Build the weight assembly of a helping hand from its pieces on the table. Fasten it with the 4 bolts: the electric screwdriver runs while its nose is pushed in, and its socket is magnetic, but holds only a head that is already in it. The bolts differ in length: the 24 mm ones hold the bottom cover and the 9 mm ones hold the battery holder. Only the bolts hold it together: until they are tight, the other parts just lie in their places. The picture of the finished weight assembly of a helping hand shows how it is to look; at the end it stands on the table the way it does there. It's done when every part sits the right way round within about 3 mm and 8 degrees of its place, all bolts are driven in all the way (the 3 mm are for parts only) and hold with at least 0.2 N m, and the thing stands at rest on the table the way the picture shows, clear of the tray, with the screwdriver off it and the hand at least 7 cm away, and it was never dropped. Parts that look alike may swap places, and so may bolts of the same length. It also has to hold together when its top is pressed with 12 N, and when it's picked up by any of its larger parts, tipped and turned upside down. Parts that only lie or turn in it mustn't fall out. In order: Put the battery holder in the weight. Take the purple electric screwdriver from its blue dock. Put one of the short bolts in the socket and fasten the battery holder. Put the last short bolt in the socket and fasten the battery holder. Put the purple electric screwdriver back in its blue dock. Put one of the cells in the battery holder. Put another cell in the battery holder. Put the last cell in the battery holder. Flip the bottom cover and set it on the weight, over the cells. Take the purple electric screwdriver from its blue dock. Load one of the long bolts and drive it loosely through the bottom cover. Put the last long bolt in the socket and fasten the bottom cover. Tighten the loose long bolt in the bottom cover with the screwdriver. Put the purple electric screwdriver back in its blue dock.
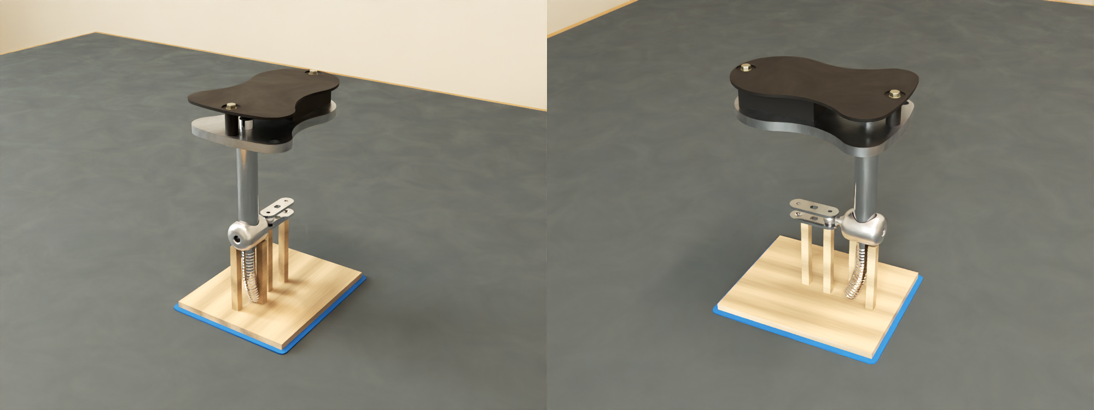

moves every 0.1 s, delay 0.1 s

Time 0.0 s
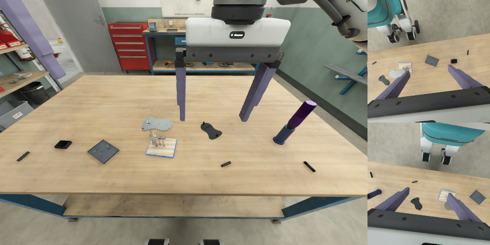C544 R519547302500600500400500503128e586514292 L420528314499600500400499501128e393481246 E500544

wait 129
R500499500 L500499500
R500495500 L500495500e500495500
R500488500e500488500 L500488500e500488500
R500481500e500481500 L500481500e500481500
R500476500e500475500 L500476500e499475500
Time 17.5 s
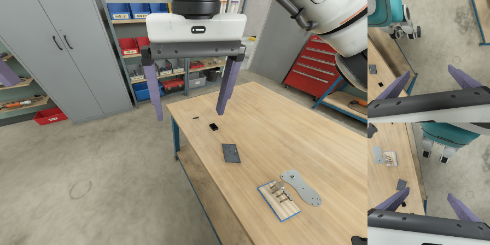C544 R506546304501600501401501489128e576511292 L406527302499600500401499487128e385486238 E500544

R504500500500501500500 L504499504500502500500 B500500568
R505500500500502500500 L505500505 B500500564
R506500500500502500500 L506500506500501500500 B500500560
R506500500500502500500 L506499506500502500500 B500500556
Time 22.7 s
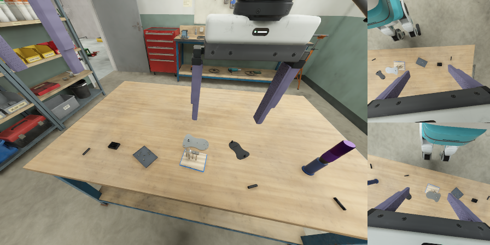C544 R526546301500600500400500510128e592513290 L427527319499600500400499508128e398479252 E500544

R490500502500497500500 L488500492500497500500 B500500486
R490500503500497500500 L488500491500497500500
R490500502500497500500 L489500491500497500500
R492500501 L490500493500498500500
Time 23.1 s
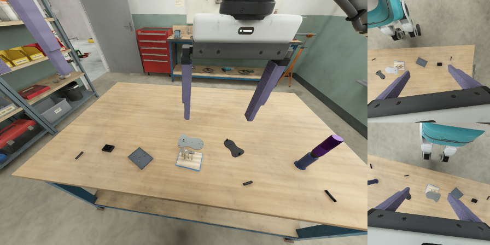C544 R521546302500600500400500505128e589512291 L422526316499600500400499504128e396480249 E500544

R495500501501499500500 L494500496
L498500498500499500500
hold
hold
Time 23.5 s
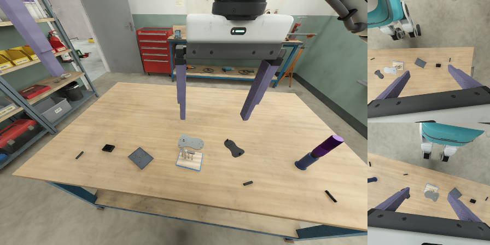C544 R519546302500600501400500503128e586512292 L420527314499600500400499501128e393480246 E500544

hold
L500500500
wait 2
E507500
E529500
E561500
E593499
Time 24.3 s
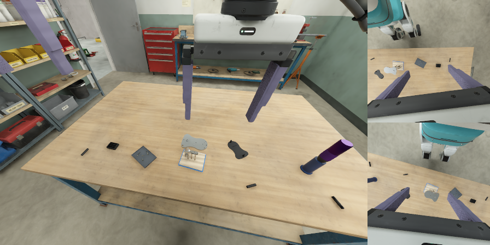C544 R524546301500600501401500510128e591512286 L426527319499600500400499508128e395480253 E504544

E613499
E615499
E599500
E567500
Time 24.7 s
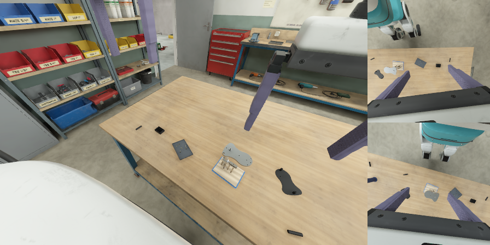C544 R555546283501600500416500554128e607512240 L475527344499600501415499552128e418481299 E531544

hold
hold
hold
hold
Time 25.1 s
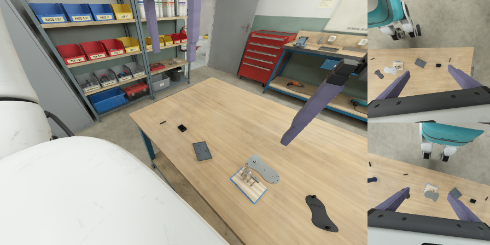C544 R563546273501600500426500568128e608512221 L495527347499600501425499566128e431481313 E541544

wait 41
L500500501
L499501502501499500500
L497501504503498499500
L496501505504497499500e493499495
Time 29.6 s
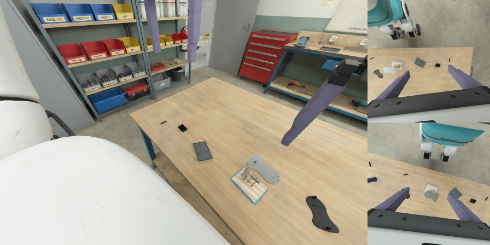C544 R564546273501600500426500568128e608512221 L495527347500600502424498565128e431481313 E541544

L495501506504496498500
L495502508505496498500e490498492
L493503510506495498500
L492503511507495497500e487499490
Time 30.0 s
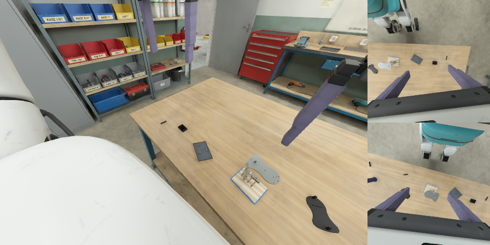C544 R564546273501600500426500568128e608512221 L493528351502600509421496561128e428480310 E541544

L491503512508494496500
L489503513509493496500e483500487
L489505513509494495500e482500486
L489505513509494495500e480502486
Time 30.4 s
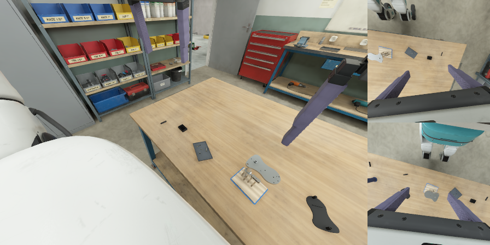C544 R564546273501600500426500568128e608512221 L489529356507597522415494552128e421480306 E541544

L489506513509494494500e479504486
L489507512509494492500e478506485
L490508510509494491500e477508484
L492508509509495491500e477510484
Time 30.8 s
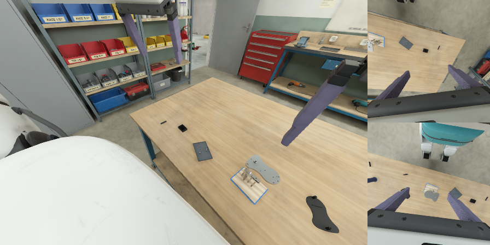C544 R564546273501600500426500568128e608512221 L484532362515592536410497543128e411482299 E541544

L496508507509498490500e477513485
L505506505510502488500e475517487
L519497504514510485500e475522490
L535481504521520484500e475527495
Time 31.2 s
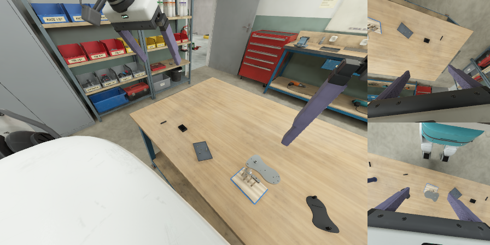C544 R564546273500600500426500568128e608512221 L485535365531582549411507544128e401488293 E541544

L544462503529526484500e478530501
L546445502536528486500e482531505
L541432498542526487500e486531508
L533424493546523487500e489531510
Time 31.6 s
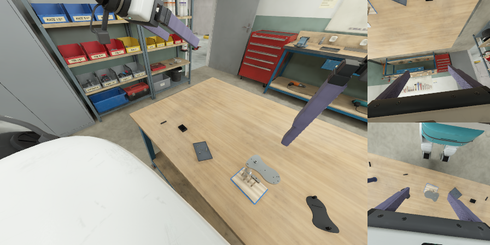C544 R564546273501600500426500568128e608512221 L504515366568543559436495577128e392500293 E541544

L525421486548520487500
L516426481548516487500
L508438481545513488500
L504454483539509491500
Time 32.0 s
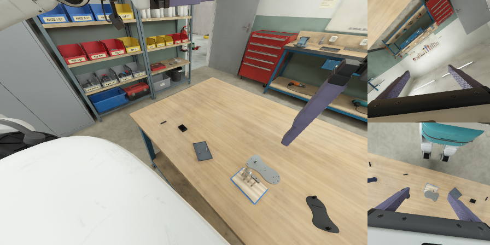C544 R564546273501600500426500568128e608512221 L513483358587488548453449572128e388514299 E541544

L503468485535507492500
L506479484533507494500
L510490480532507496500e512525524
L514499474532507497500
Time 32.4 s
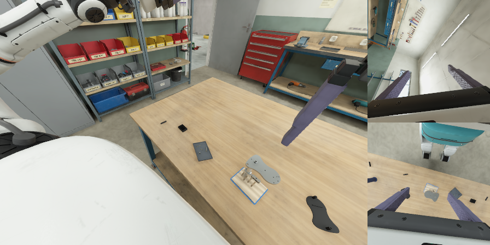C544 R564546273501600500426500568128e608512221 L516470350589459522453422542128e390525307 E541544

L519507469532508499500
L522516466532509501500
L524525461532510503500e520514522
L526533455533511505500e521509520
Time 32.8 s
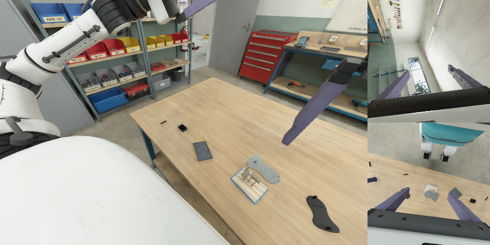C544 R564546273501600500426500568128e608512221 L524475335589456489456410506128e398535318 E541544

Re500501500 L525542447535513506500e522506519
L522551439536516507500
L518561426543521508500e527500520
Re499499500 L509567429542522508500e525493517
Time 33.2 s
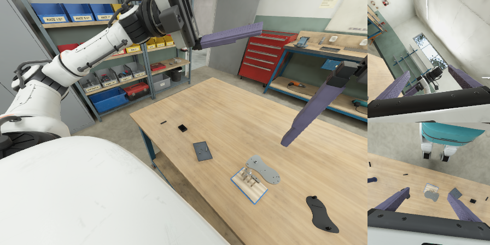C544 R564546273501600500426500568128e608513221 L534496310585480451460415467128e408539327 E541544

L498573438540523509500
L490575451540523510500e524492513
L485575465538522510500e522486511
L481572479537521510500e521485509
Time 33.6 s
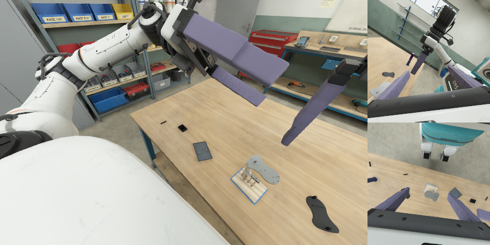C544 R564546273501600500426500568128e608512221 L532528286563528427452440436128e419537333 E541544

L479567493536520510500
L478559505534518511500e521485507
L477551514531516511500e518481505
L478542521529515510500
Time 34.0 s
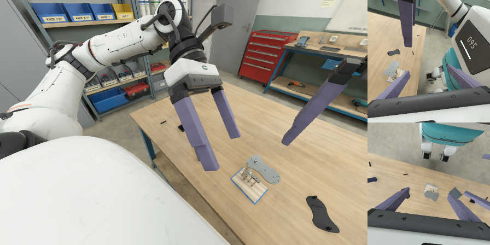C544 R564546273501600500426500568128e607512221 L523556285535572440438469427128e427530337 E541544

L480534525527513510500e516483502
L482527528525511510500
L483519529523510509500e512485500
L485513527520508508500
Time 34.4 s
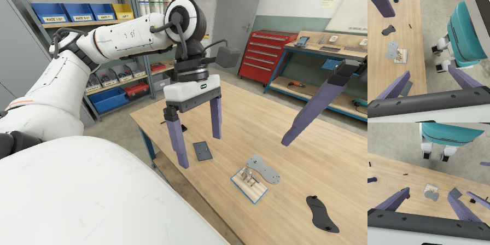C544 R564546273501600500426500568128e608512221 L514570296514594469427488432128e434523338 E541544

L488509524517506507500e509488499
L490506521514505506500
L492503518511504505500
L494501514509503504500
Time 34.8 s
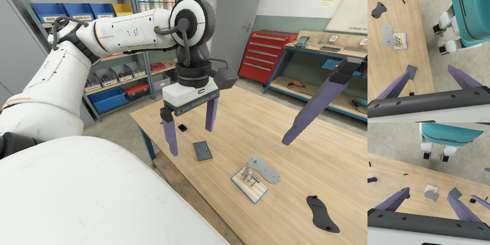C544 R564545273501600500426500568128e607512221 L509573307503600492422497437128e437518338 E541544

L496501509506502502500e503493499
L499500504503501501500
L500500501
hold
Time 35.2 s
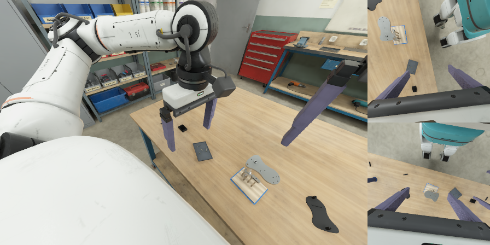C544 R564546273501600500426500568128e608512221 L508574310500600500421499439128e439516338 E541544

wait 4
L500501501500500500460
L499503504500500500460
L498507509500500500460
L498513516
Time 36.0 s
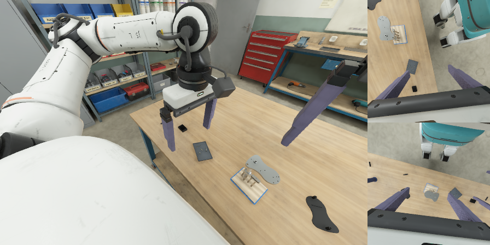C544 R564546273501600500426500568128e608512221 L508574311499600499421499439128e438517338 E541544

L497519523500500500460
L497524530500500500473
L497528535
L496530537
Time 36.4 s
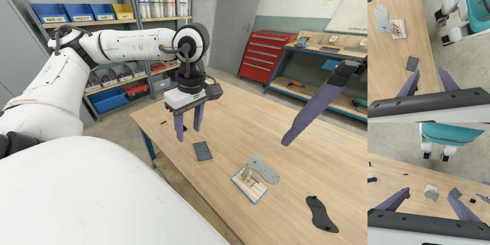C544 R564546273501600500426500568128e608512221 L507582321499600499421499439062e434522338 E541544

L495530538
L495530538
L495530538
L496530538
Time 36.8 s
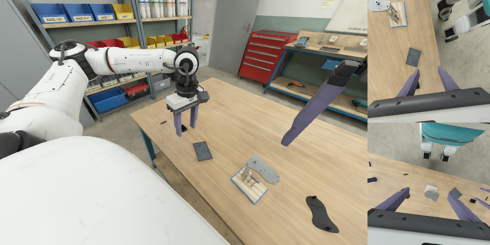C544 R564546273501600500426500568128e608512221 L505596338499600499421499439061e430529338 E541544

L496530537e501507501
L496531537
L497531537
L497530537
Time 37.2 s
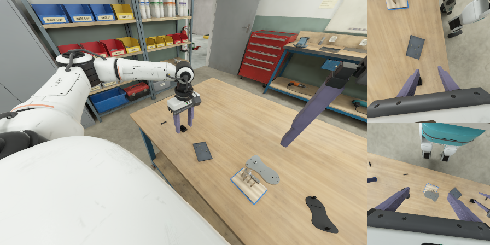C544 R564547273501600500426500568128e608512221 L503610354499600499421498439061e430534338 E541544

L497529538
L497529537
L496529537
L497529537
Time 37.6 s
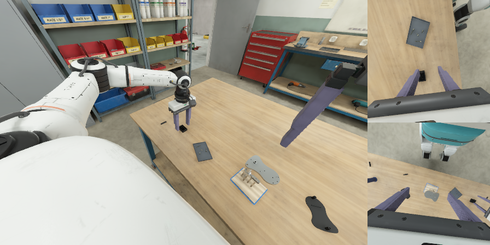C544 R564547273501600500426500568128e608512221 L501624371499600499421498439061e435539340 E541544

L497527535
L498523529
L499518523
L501512516
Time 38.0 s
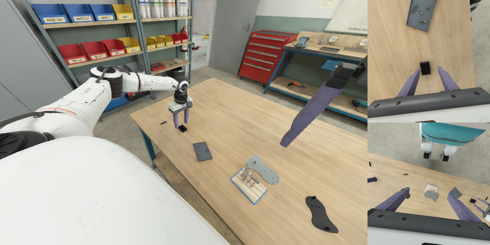C544 R564547273501600500426500568128e608512221 L499636386499600499421498439061e444545341 E541544

L501507509
L500503504
L500500502
hold
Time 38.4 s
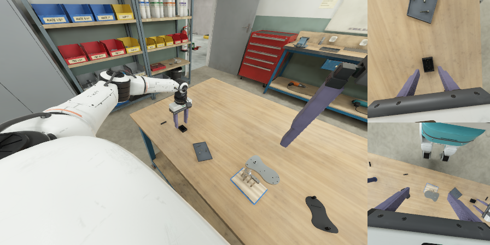C544 R564547273501600500426500568128e608512221 L499640390499600499421499439061e448547341 E541544

hold
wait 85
L500500500500500500493
L502501497
L503502494
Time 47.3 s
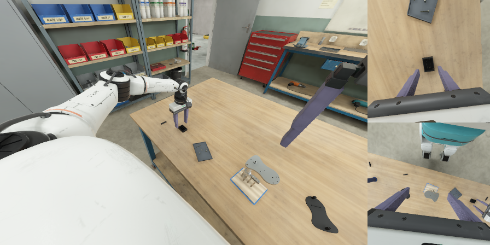C544 R564547273501600500426500568128e608512221 L499639391499600499421499439061e448547341 E541544

L504505493
L505508492
L504510493
L501511497
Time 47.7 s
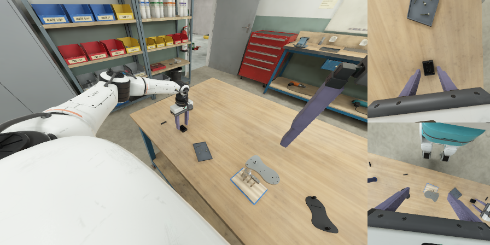C544 R564547273501600500426500568128e608512221 L501641388499600500421499439054e447548341 E541544

L500509499
L500505500500500500503
hold
hold
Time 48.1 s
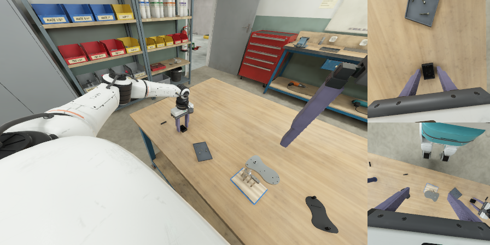C544 R564547273501600500426500568128e608512221 L501645387499600499421499439054e448549341 E541544

L500500500500500500493
L500500500500500500493
hold
hold
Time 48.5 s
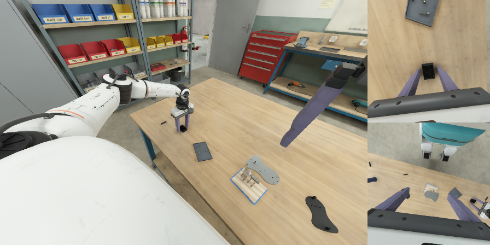C544 R564547273501600500426500568128e608512221 L501645387499600499421499439057e448550341 E541544

L500500500500500500493
L500500500500500500493
hold
hold
